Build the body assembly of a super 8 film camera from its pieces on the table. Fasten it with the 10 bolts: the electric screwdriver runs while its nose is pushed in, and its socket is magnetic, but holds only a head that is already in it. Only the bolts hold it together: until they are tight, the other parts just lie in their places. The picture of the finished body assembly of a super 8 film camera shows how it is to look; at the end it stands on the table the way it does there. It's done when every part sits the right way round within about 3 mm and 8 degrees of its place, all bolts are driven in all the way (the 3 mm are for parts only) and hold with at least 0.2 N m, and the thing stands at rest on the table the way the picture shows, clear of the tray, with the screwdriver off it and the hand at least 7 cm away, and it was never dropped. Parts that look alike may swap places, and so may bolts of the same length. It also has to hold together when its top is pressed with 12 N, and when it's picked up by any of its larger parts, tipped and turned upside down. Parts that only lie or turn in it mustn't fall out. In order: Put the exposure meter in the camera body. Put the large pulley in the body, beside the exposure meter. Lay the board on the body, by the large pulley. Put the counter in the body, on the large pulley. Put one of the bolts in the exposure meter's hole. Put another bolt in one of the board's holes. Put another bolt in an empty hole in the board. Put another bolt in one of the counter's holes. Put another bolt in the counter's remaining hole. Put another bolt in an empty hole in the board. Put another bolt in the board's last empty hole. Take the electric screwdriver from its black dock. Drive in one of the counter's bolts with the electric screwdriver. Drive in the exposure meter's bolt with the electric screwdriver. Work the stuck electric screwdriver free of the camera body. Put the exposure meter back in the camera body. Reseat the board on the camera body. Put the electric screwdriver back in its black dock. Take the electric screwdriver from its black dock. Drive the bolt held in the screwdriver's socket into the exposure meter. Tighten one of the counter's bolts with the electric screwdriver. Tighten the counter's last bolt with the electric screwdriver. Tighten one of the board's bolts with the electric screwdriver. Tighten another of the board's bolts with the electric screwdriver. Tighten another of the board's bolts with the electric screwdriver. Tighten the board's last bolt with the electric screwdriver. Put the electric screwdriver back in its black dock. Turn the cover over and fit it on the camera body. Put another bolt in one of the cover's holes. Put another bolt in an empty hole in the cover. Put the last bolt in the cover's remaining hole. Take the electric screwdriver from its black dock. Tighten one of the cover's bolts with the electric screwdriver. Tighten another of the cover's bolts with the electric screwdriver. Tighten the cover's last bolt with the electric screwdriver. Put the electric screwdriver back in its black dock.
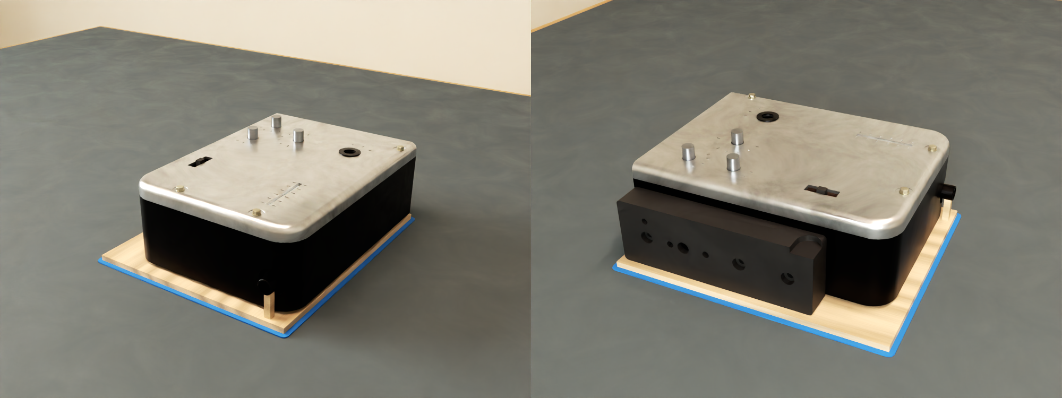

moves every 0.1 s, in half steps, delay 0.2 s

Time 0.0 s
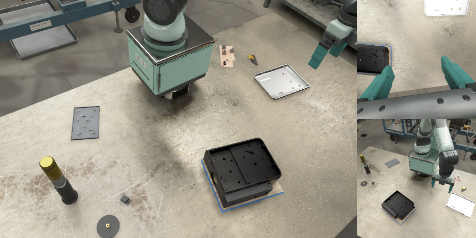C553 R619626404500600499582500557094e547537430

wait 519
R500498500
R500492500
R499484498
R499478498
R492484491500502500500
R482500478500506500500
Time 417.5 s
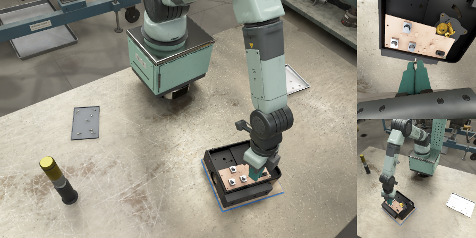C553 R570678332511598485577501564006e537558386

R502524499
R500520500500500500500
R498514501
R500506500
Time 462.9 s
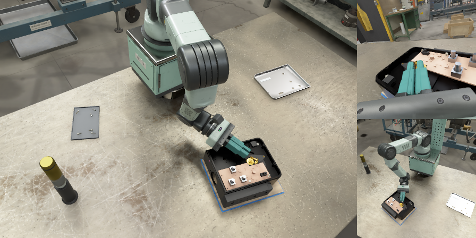C553 R570687356581517444443501418006e520600361

hold
hold
hold
hold
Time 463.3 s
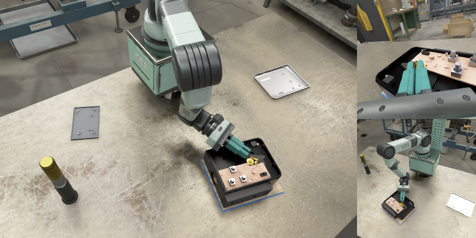C553 R570687356581517444443501418006e517600361

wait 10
R500500500500500500514
R500500500500500500504
hold
hold
hold
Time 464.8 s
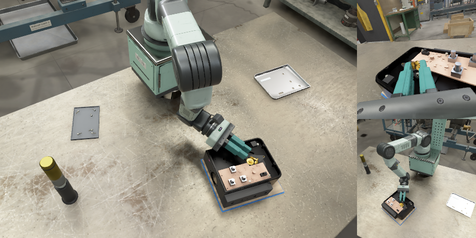C553 R570687356581517444443501418020e517600361

hold
hold
hold
hold
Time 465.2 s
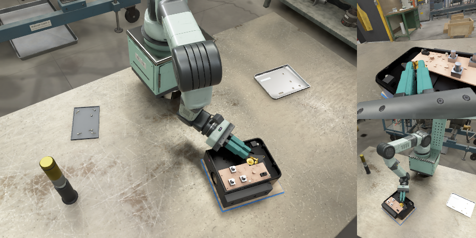C553 R570687356581517444443501418010e517600361

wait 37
R500498500
R500492500
R500478500
R500464500
R493464497499502503500
R484476489500506507500
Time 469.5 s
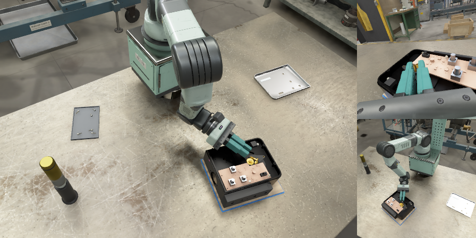C553 R570684356581517444443501418010e517598361

R467492478501510513500
R447504467501516521500
R430512459500520526500
R417516457502520529500
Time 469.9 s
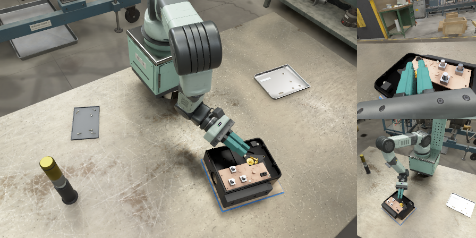C553 R565680353577523440439497421010e515589362

R410516462505520530500
R402514467506522532500
R396514473507520531500
R393512479509520530500
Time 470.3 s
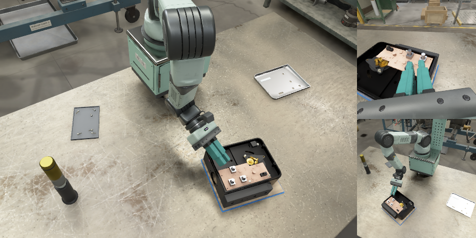C553 R547683344560539430430483431010e510582364

R392512485511520529500
R393514494514518527500
R390514500516516525500
R387514507516516525500
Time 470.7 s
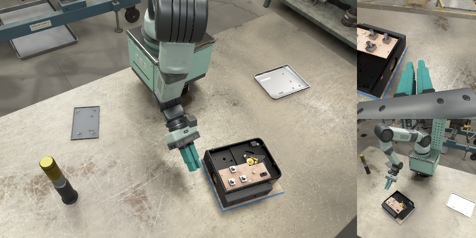C553 R524685340539555426425472439010e506574367

R388512513518516524500
R392510520521514522500
R392506527522514520500
R393506536521514518500
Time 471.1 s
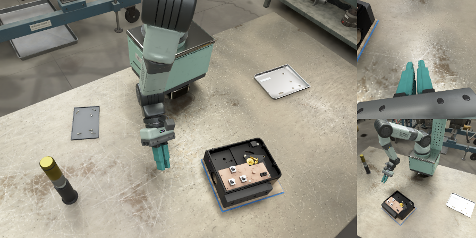C553 R499688342520570431424466444010e500568369

R393508543522512517500e459480514
R396510548524512516500
R401510552525512513500
R405510559525510510500
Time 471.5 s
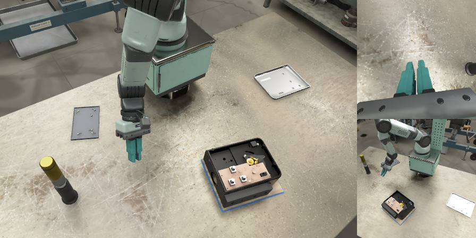C553 R476690350504581442424465446010e493563372

R411508565526510508500
R418506569526510505500e449486520
R425506572526510505500
R427506576525510503500e444490523
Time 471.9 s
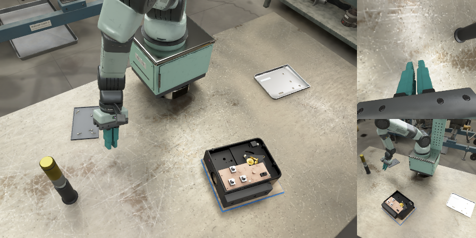C553 R457692363494591458422470446010e484561375

R435508581525510499500
R441506584526510496500
R449506585526508496500
R457504583524508492500
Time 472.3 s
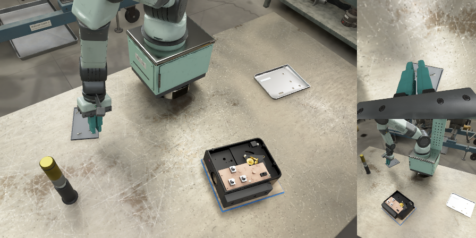C553 R441693381492597477418480447010e471559380

R468504581521508492500e428490554
R475504574520506490500
R485504559515504491500
R489500540508504495500
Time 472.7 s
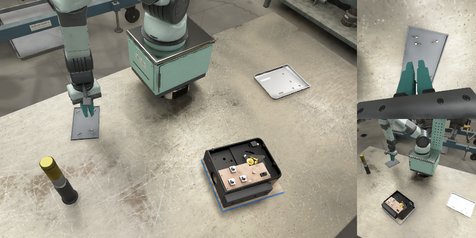C553 R433694398496600493414493449010e457557390

R498502523505502497500
R501506509
R501508502502500499500
R500506500
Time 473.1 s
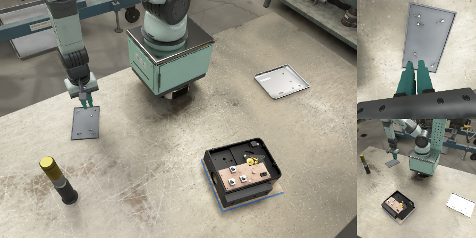C553 R431694406500600500413500451010e448556398

R500504500
hold
hold
hold
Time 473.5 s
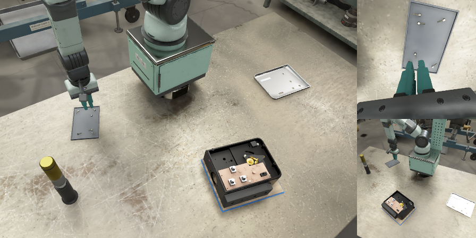C553 R431696406500600500413500451010e447557397

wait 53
R502500499
R504502495
R508510486
R511518479500502500500
R512524478
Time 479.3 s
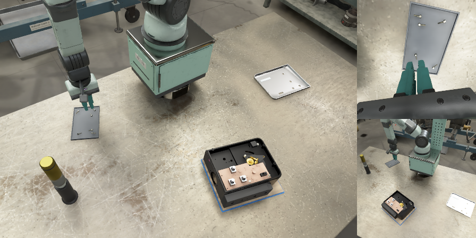C553 R432696405500600500413500451010e448558396

R510530482
R505532490
R502530496
R501524497
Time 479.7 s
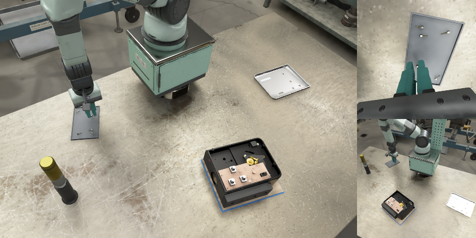C553 R434702401500600500413500451010e449563390

R500516500
R500508500
hold
hold
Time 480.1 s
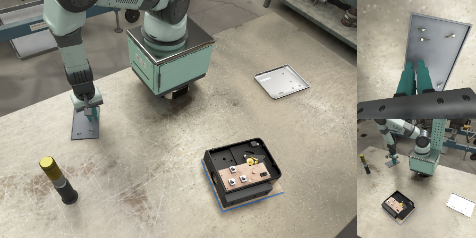C553 R434706401500600500413500452010e450569385

R498500501500500500490
hold
R500500500
hold
hold
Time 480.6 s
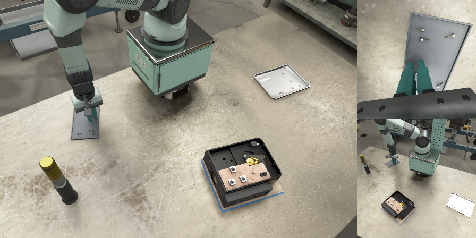C553 R434707401500600500413500452007e450569385

hold
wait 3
Re553526448
hold
hold
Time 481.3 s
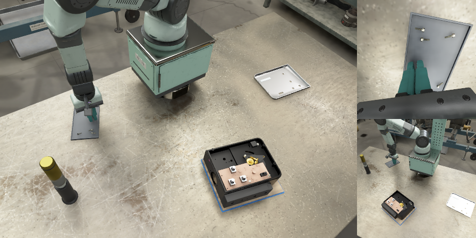C553 R434707401500600500412500452006e454571381

hold
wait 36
Re493496507
Re482490516
Re474488523
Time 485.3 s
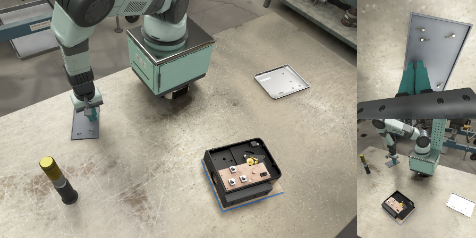C553 R434707401500600500413500452006e457572378

R500498500e477486524
R500492500
R500486500
R502478499500502500500
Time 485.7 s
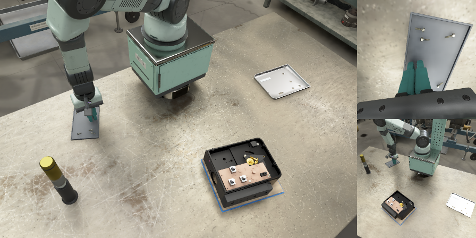C553 R434706401500600500413500452006e452570383

R507472493504504502500
R520472483507508503500
R533470473510514505500e512456528
R543466464514518510500e497452544
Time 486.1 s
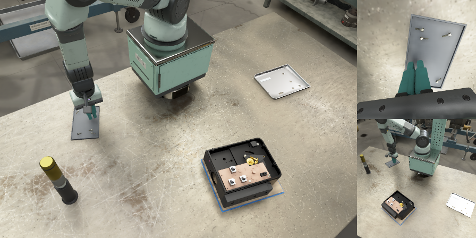C553 R435702400499600501412500453006e453565386

R553460456515520517500
R563456454514524519500
R569456452513524520500
R573458450510524524500
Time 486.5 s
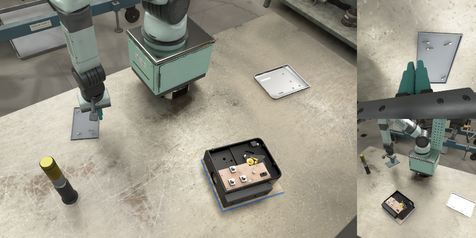C553 R445693391490599512406495466006e458553393

R573462450507524526500
R574466452502524529500
R581466452498522532500
R582470454497522533500
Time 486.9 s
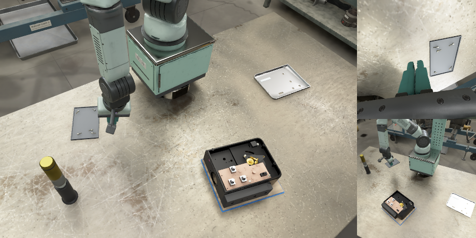C553 R461684381475595521404479483006e477549387

R584472457494522532500
R587474458488520533500
R586478461485516533500
R592480462482516535500
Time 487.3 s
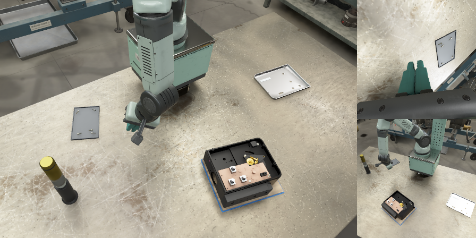C553 R477678372459588523409458498006e493549383

R593484464479516534500
R595488467473514533500
R594490470470512531500
R598492472465510531500
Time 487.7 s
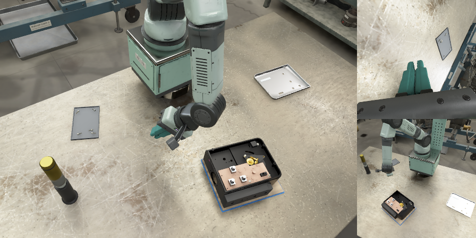C553 R499673363438577517425436518006e521555382

R598494477464508529500
R603498481460506527500
R602502482456504525500
R601504484454502521500
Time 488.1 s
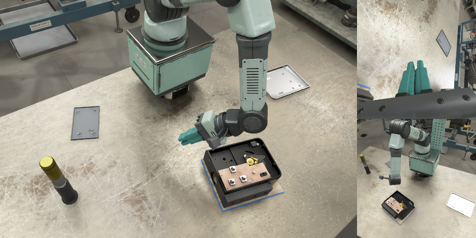C553 R518672358425566505441429538006e537561384

R609504489451500519500
R605506491449498517500e598566559
R605510494447496514500
R607512497445494510500
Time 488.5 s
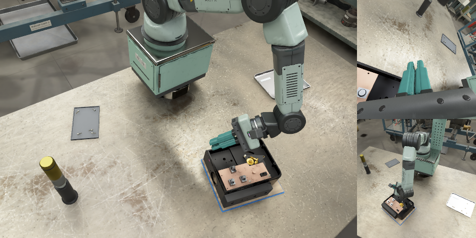C553 R543673355414549485454440566006e564577395

R604514501443492507500
R605518506444488504500
R600520509444486502500
R583520509451488497500
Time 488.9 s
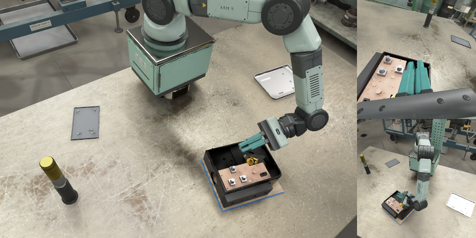C553 R566675354413533464454469583006e579595409

R564518508463490497500
R542518507476492499500
R518518503487496498500
R507522500
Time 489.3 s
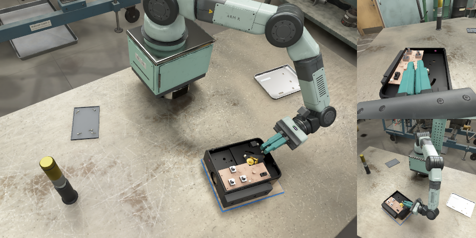C553 R582679356416520449448495585006e584608417

R502522499
R499516498
R497510499
hold
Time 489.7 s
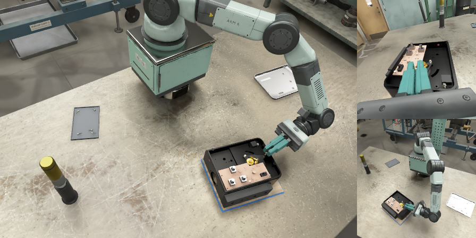C553 R585683357417518447446500584006e585615418

hold
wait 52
R501502502
R501504502
R501506502
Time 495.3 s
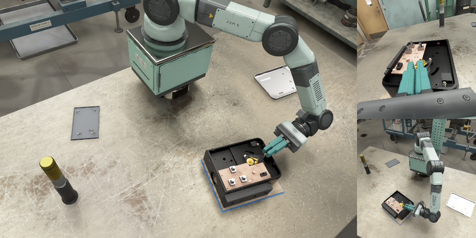C553 R584685356417518447446500584006e585616418

R500504500
hold
hold
hold
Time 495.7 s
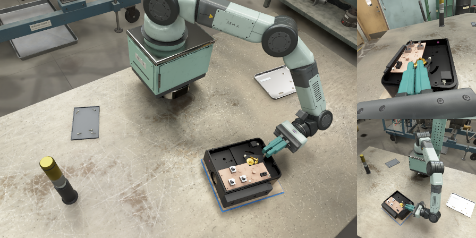C553 R585685357417518447446500584006e585616418

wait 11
R500500500503500501500
R500500500504500502500
R500502500
R500504500
R500504500
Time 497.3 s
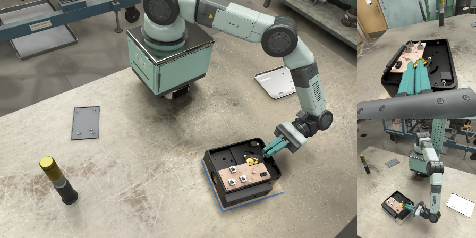C553 R585685357417518447446498584006e585616418

R500504500
R500506500
hold
hold
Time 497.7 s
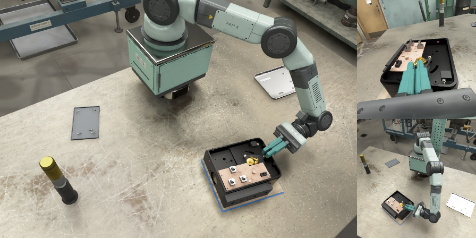C553 R585686357417518447446498584006e584617417

R500500500
hold
hold
Re495494484
Re495494484
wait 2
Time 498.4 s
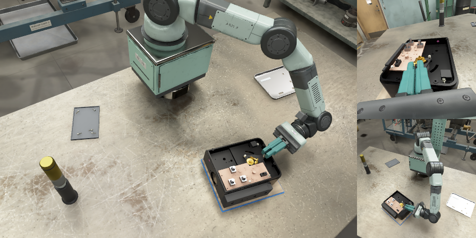C553 R585687357417518447446498584006e584618417

hold
hold
hold
hold
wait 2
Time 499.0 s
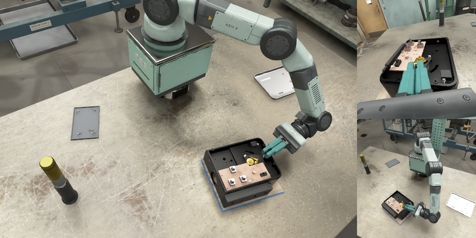C553 R585687357417518447446498584006e584618416

hold
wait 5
R500500500500500500515
R500500500500500500504
hold
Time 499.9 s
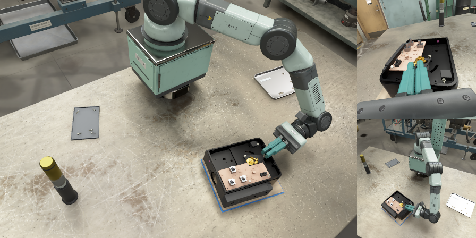C553 R585687357417518447446498584006e584618416

hold
hold
hold
hold
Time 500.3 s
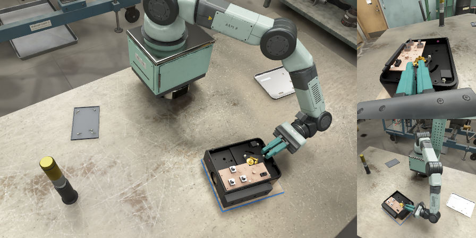C553 R585687357417518447446498584010e584618416

hold
hold
hold
hold
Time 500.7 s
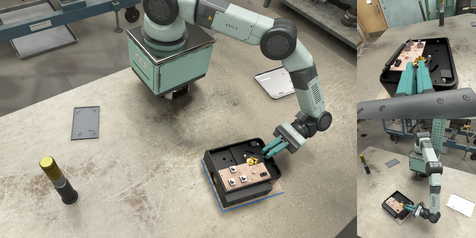C553 R585687357417518447446498584010e584618416

hold
hold
hold
hold
